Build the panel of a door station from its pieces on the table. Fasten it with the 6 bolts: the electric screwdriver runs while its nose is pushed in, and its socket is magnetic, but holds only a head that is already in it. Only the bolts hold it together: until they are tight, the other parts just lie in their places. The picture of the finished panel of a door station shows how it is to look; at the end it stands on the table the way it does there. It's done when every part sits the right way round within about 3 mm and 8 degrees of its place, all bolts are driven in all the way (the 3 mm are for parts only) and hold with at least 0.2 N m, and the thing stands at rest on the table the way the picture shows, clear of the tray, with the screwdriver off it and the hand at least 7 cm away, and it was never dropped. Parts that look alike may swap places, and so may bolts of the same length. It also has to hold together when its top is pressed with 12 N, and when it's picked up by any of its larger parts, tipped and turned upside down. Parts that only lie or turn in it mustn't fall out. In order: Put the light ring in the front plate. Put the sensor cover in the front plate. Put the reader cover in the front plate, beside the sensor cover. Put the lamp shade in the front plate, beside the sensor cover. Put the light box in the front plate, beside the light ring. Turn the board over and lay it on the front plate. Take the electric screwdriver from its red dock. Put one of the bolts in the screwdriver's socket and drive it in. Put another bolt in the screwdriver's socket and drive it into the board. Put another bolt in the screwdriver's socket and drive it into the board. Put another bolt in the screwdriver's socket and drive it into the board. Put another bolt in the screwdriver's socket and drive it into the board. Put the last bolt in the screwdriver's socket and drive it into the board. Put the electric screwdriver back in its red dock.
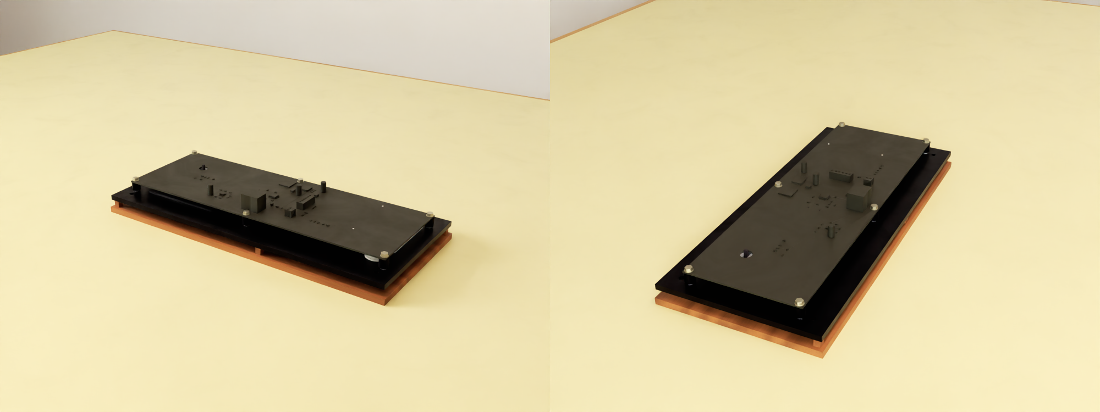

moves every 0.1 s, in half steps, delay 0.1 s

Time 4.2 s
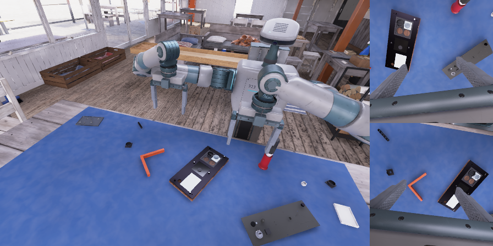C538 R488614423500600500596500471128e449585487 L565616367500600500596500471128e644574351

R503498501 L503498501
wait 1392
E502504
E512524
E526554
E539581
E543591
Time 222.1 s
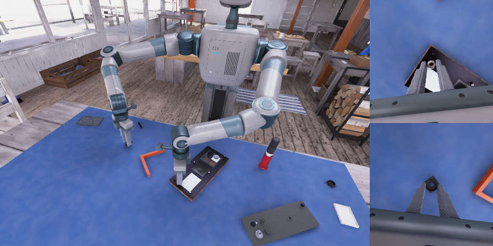C538 R430673428501600500572500430030e403579504 L503676370501600500498500600024e583592392

R600456480501520502500 L502468501
R616476475501522502500e520510429 L504440501
R626488474500524500500 L511410501500498500500
R628492475500524500500 L526396503500496500500
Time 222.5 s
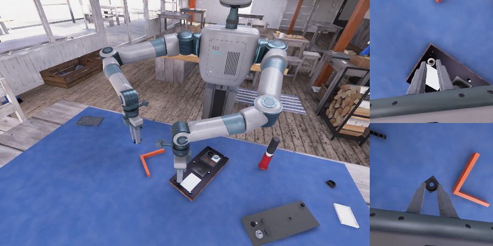C538 R448667424500600501562501422030e405580494 L503668370501600500498500600024e585587391

R629492477499526498500 L559408503500490500500
R629490477499526498500 L595436502500484500531
R628490475500524500500e544524405 L620468503500478500500
R628492475500524500500 L633490503502476499500
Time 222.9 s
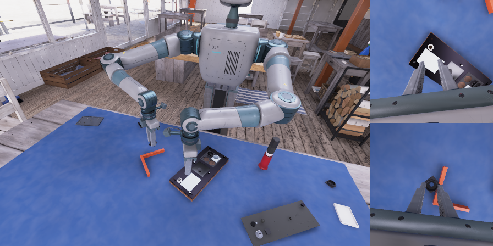C538 R470666419500600500549500413030e412585479 L516656371501600499490501600055e600581385

R628492475500524500500 L635504505502476499500
R626492476500526500500 L635508503502476499500
R626492476500526500500 L635510505502476499500
R626494476500524500500 L635508505502476499500
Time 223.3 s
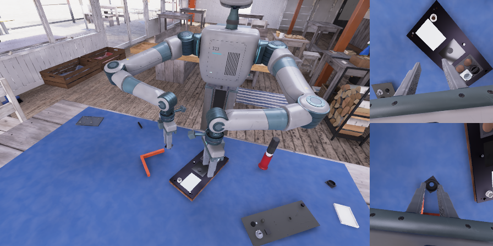C538 R491665415500600500536501407030e422589462 L539657371500600499476501597055e623583383

R626492474499524498500 L636508506502476499500
R626492474499524498500 L634508507502476499500e622498517
R626492476499526498500 L633508505502476499500
R626492476500524500500 L633506503500476500500
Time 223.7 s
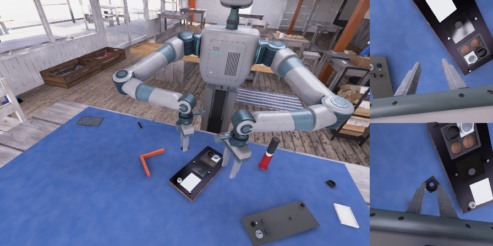C538 R513664410500600501521501402030e437594447 L562658371500600500462500593055e645583385

R623494477498524501500 L635506503499476498500
R611500479498522501500 L635506503499476498500
R585518484498516501500 L633506503502476499500
R555532489499510498500 L631506504502476499500
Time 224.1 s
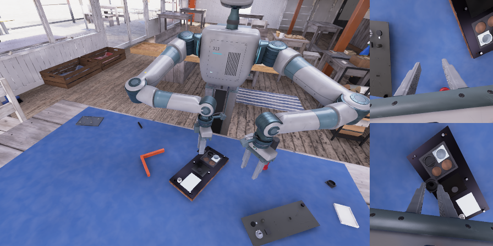C538 R532665406499600501509501400030e454597436 L585660371500600499449501586055e667582393

R528538496499506498500 L631506504502476499500e606486558
R510530499 L631506504499478498500
R501518502 L631506504499478498500
R499508502 L631506504499476498500
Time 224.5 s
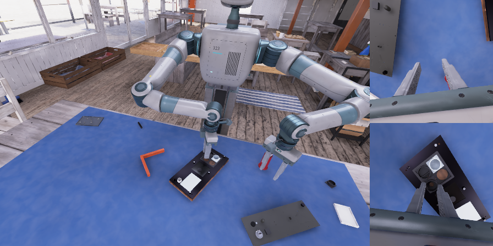C538 R536671405500600501506501400030e457601436 L608661371500600500438500578055e685580404

L630504502500476500500
L631504504500476500500
L631504504500476500500
L631504504500476500500
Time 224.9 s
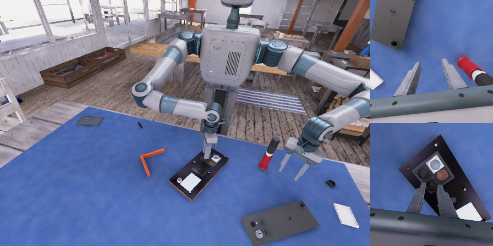C538 R536671405500600500506500400030e457601436 L631663371500600500427500569055e700577417

L631504506500476500500
L631504506499476498500
L633504505499476498500
L633506503499476498500
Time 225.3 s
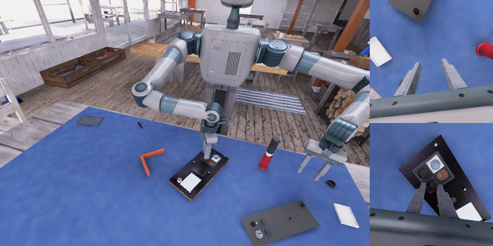C538 R536671405500600500506500400030e457601436 L654664372500600500418500558055e711573430

L633506503500476500500
L629506504500478500500
L625508506500478500500
L612516505499480498500
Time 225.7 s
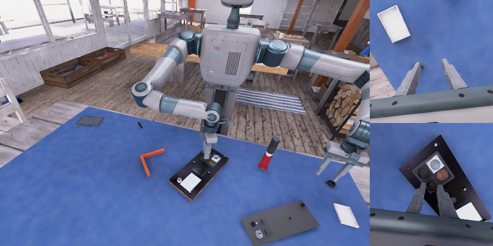C538 R536671405500600500506500400030e457601436 L677665372500600500411500546055e718569441

L585532503499484498500
L553542503
L525542501
L509532501
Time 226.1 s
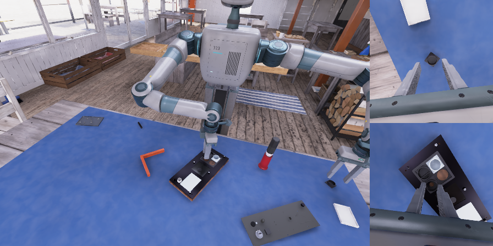C538 R536671405500600500506500400030e457601436 L688672372500600500408500539055e719569443

L501518504
hold
hold
hold
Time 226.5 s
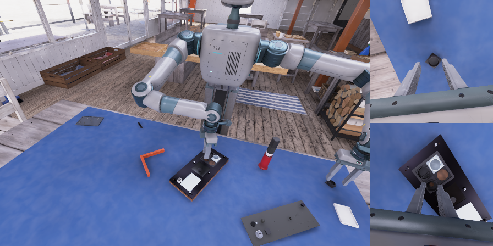C538 R536671405500600500506500400030e457601436 L689675373501600500408500539055e719569443

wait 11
R498500501
R498506501
R498512499
R500516500
R500514500499500498500
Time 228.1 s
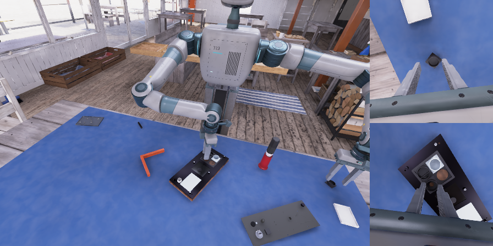C538 R536672405500600501506501400030e457602437 L689674373501600500408500539055e719569443

R501512502499500496500
R501510502501500496500
R499508504500500494500
R499506502500500494500
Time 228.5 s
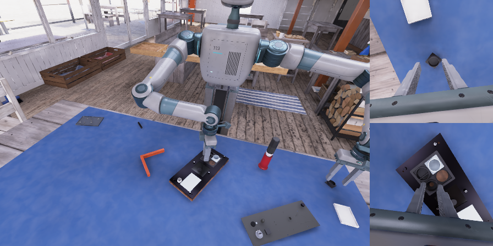C538 R536675404502600501506501400030e457603438 L689674373501600500408500539055e719569443

R499504502
R499502502
R496500501499500498500
R494500502
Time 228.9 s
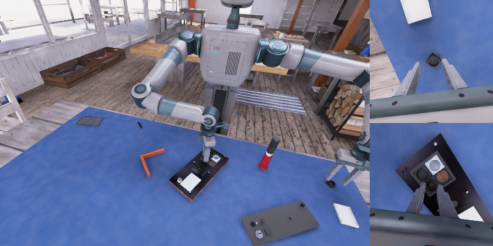C538 R536676405504600501506500400030e456604439 L689674373501600500408500539055e719569443

hold
R494500502
hold
R494500502
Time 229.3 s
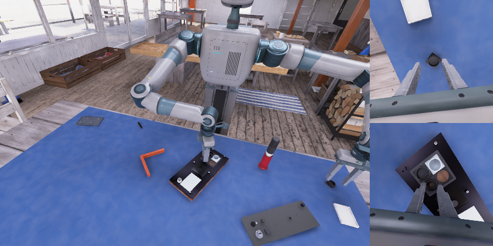C538 R536676405505600501506500400030e455604439 L689675373501600500408500539055e719569443

R496500501499500504500
R496502501500500506500
R499502502499500509500
R499502502499502509500
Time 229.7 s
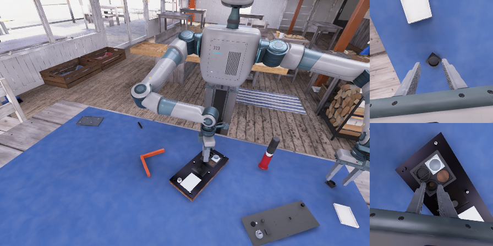C538 R536676405503600501506500400030e456604438 L689675373501600500408500539055e719569443

R499500502
hold
R499500502501500502500
hold
hold
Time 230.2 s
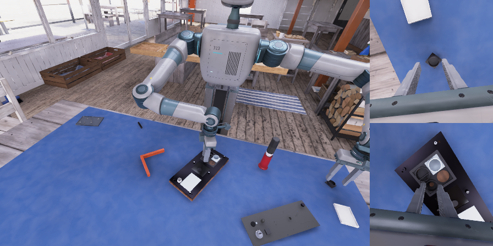C538 R536676405500600500505500400030e457604437 L689674373501600500408500539055e719569443

hold
hold
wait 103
L498498501500498500490
L496502499
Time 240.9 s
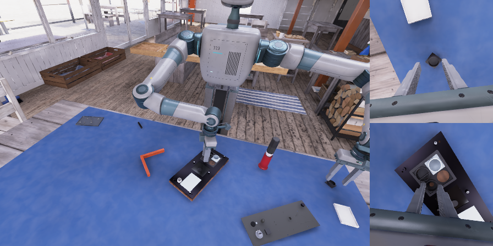C538 R536676405500600500506500400030e458604437 L689674373501600500408500539055e719569443

L493504498
L491508499498500501500
L489508499
L489510499
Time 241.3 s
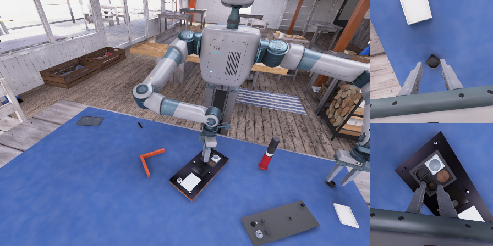C538 R536676405500600500506500400030e458604437 L688676372500600500408500539045e718570442

L492510500
L494510502
L496510501
L499510502
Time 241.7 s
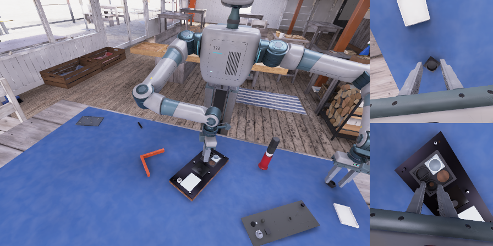C538 R536676405500600500506500400030e458604437 L687678372500600500408500539045e717571441

L499510502
hold
hold
hold
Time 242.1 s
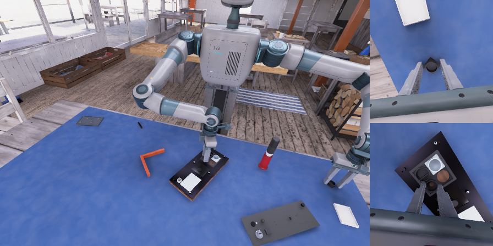C538 R536676405500600500506500400030e458604437 L687680372500600500408500539045e717572440

L498498501500500500460
L498498501500500500460
L498496501500500500467
hold
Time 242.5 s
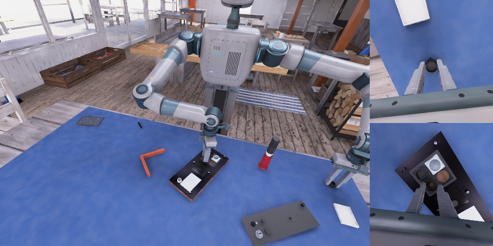C538 R536676405500600500506500400030e458604437 L686680372500600500408500539030e717572440

hold
L499498502
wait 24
R499500502500500500515 L499494502
R499500502500500500507 L499476502
L494454502
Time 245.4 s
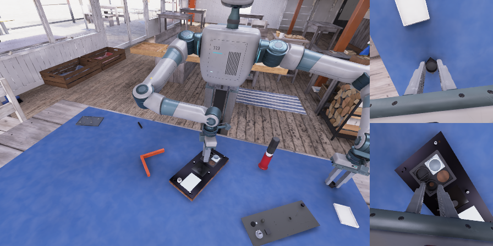C538 R536677405500600500506500400045e458604437 L686680372500600500408500539030e717571441

L474432497502498506500
R501494502 L446422494504496513500
R500478500 L413428489509494522500e489492478
R498456501499500496500 L389440486511494528500
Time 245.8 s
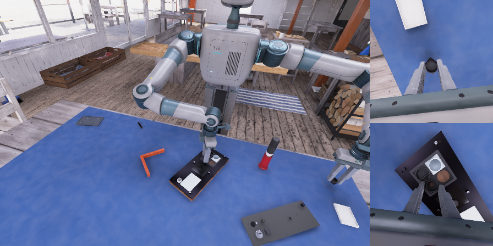C538 R536676405500600500505500400037e458603437 L681669371496600501407496537030e718569441

R491430505495498485500 L376450484512494532500
R485410511491496469500 L373456482512492534500
R476402516485494450500 L373456482512492534500e473512452
R469402520481492437513 L371456483512492534500
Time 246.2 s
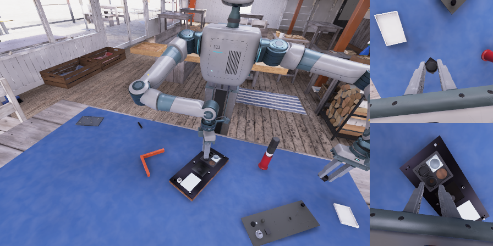C538 R535664405511599497507496400037e446598443 L660661367477597507409476532030e714570434

R463404524476492428500 L373456480512492532500
R461400524473492425500 L373454482512492532500
R461398524472492423500e380508675 L374456486512492534500
R461396524472492423500 L374454491514492533500
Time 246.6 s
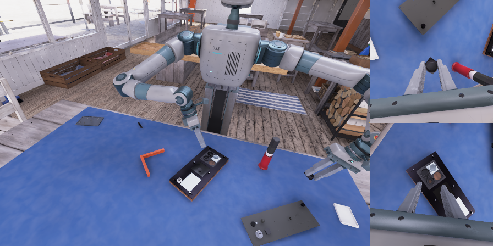C538 R529648409550585485507480402050e422600469 L638653364458590513414457526030e708573426

R459394523470494421500 L374454499514494533500
R455394522470496421500 L371450504515494535500
R450392522468498422500 L372450514515494535500
R450390520468498424500 L373448522517492535500
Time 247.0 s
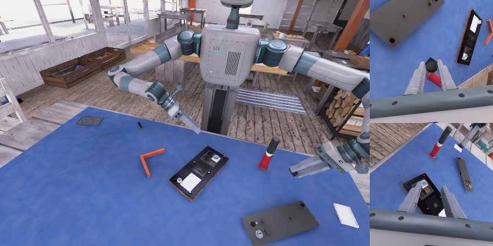C538 R522630413582552477497462407050e411603497 L616646363441579518423438518030e703576420

R459396517469500428500 L376448532517494535500
R474406512472500435500 L380448539517494535500
R503432503479500452500 L384448546517494535500e483520484
R529456493486500469500 L389448555517494535500
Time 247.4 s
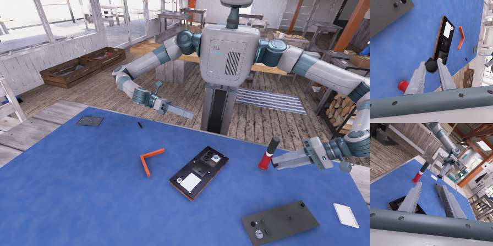C538 R516613416595511472481451415050e414614511 L595637369426563523437423508030e699580416

R540478488 L393448562517494535500
R537490491498500492500 L396448570519496534500
R524496495 L399448573518496532500
L400448575518498532500
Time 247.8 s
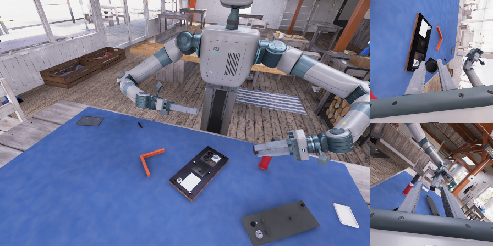C538 R522609414596501472476450417050e417619507 L576628379414544526453412498030e697584415

L402448576516498533500
L402448576516498533500
L406450577518498532500
L406450577518498532500
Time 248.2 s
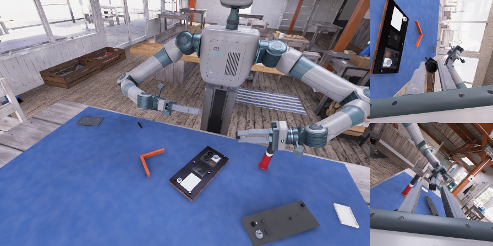C538 R523609414596500472476450417050e417620507 L559620392408525529471405488030e694592414

L410452574518498530500
L412454569515498529500
L421464558513498521500
L432476544509500514500
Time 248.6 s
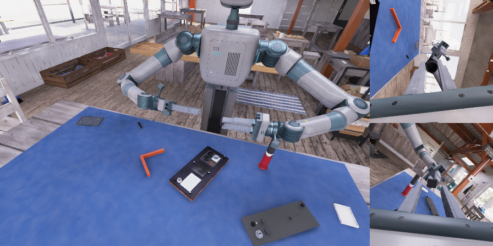C538 R523609414596500472476450417050e417620507 L543612404405506529488403478030e686602412

L448486528505500509500
L462494520
L478498511
hold
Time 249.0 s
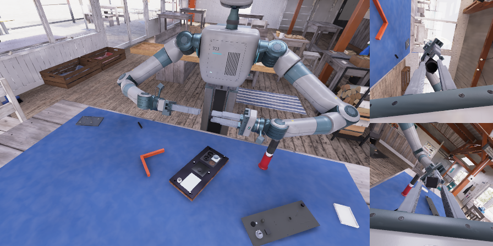C538 R523609414596500472476450417050e417620507 L534610408404500529493403475030e680607410

L499498502
hold
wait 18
R504498501
R520498496
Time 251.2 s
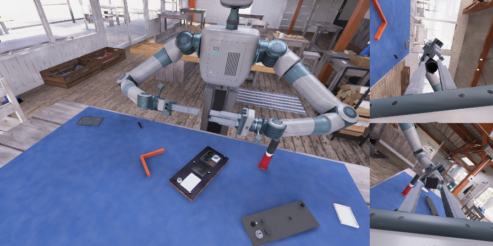C538 R523609414596500472476450417050e418620507 L534610409404500529493403475030e680607410

R534498489
R542498487
R538498488
R533500492
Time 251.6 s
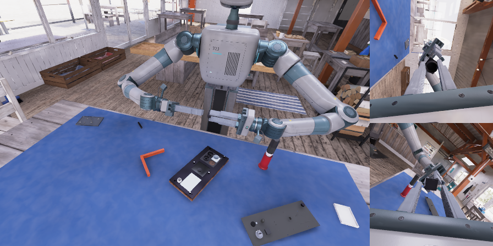C538 R528609412596500472476450417050e420621502 L534610409404500529493403475030e680607410

R525498494
R524498495e506496479
R520498496
hold
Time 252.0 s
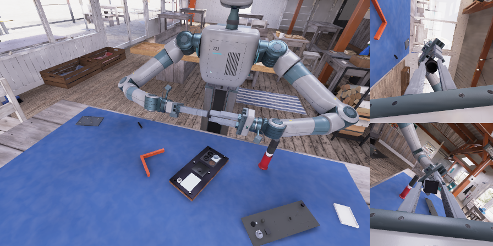C538 R533609410596500472476450417050e421621499 L534610409404500529493403475030e680606410

hold
hold
R501498502500500500460
R501498502500500500460
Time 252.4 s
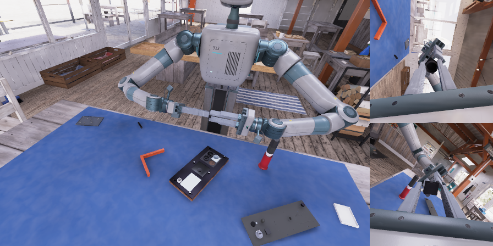C538 R534610410596500472476450417049e421621498 L534610409404500529493403475030e680606410

R501498502500500500490
R501498502500500500490
R501498502500500500490
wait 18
L501498502500500500518
hold
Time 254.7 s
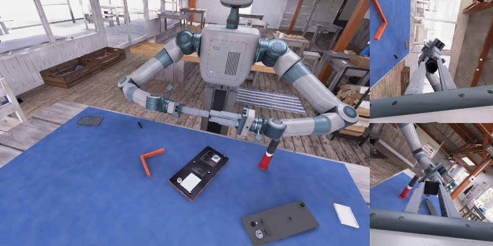C538 R534609410596500472476450417035e421621498 L534610409404500529493403475039e680606410

hold
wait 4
L511498501
L528498496
L544498495
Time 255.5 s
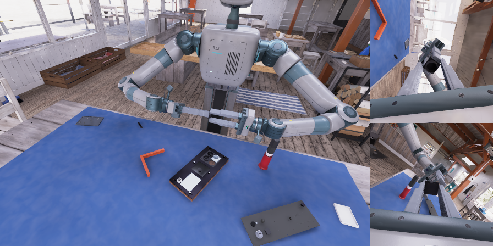C538 R534610410596500472476450417035e421621498 L534610408404500529493403475048e682606411

L556496498498498501500
L552494501
L541494504
L524496503
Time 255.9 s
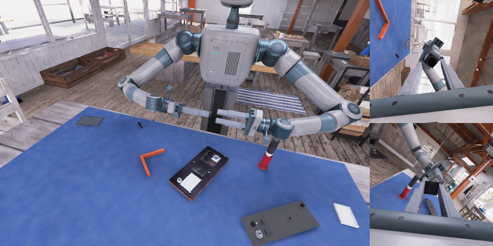C538 R534609410596500472476450417035e421621498 L543609408404500528493403475048e689604416

L511498503
hold
hold
hold
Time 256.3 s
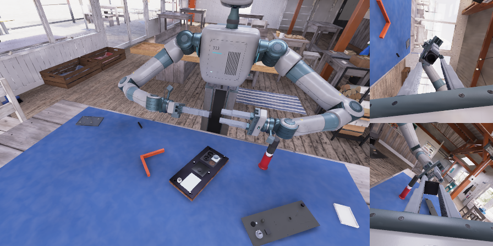C538 R534609410596500472476450417035e421621498 L545609408404500528493403476048e690604417

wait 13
L491498505
L476498510
L463498516
L461498516
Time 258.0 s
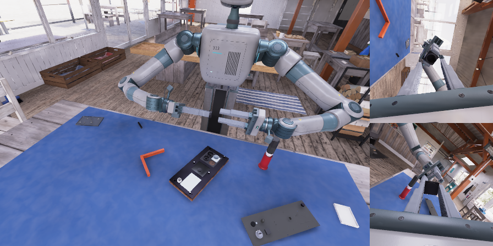C538 R534609410596500472476450417035e421621498 L542609409404500528493403475048e688605415

L465498515500500500500
L472498511
L476498510
L480496508
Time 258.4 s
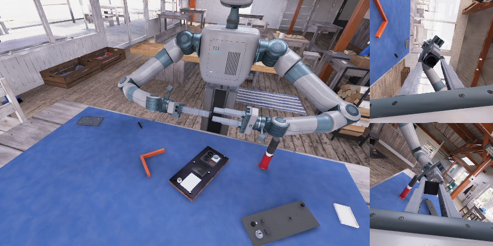C538 R534609410596500472476450417035e421621498 L537609411404499528493403475048e683606412

L483498507
hold
hold
hold
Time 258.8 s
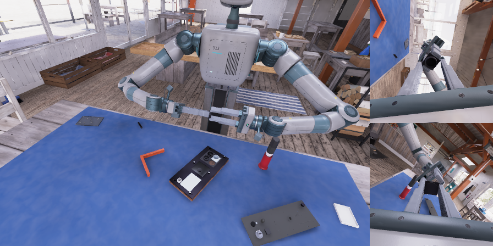C538 R534609410596500472476450417035e421621498 L534609411404500528493403475048e682606411

L501498504500500500460
L501498504500500500460
L501498502500500500464
hold
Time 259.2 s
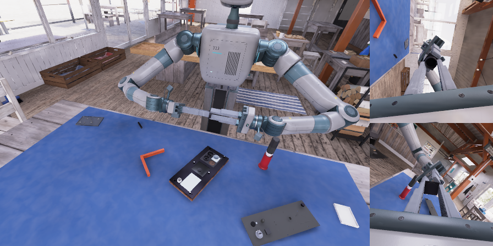C538 R534609410596500472476450417035e421621498 L534609411404500528493403475030e682606411

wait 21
R501498502498500501518
hold
hold
hold
